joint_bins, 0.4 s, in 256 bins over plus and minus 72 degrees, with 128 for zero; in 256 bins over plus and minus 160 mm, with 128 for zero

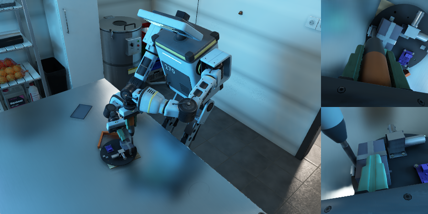R joints 55 -3 -26 59 80 -59 100, 565 94 67, 15 94 -31, 99 -15 2, 0. L joints 96 24 -76 88 72 -102 -28, 528 125 170, 2 10 -99, 100 0 2, 34. Torso joints 447. Base. Camera 1127 1029 1113, -53 -60 -60, -77 64 5

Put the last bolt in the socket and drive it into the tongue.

128 128 128 128 128 128 128 1 126 133 131 131 130 132 125 0 128 128 128 128
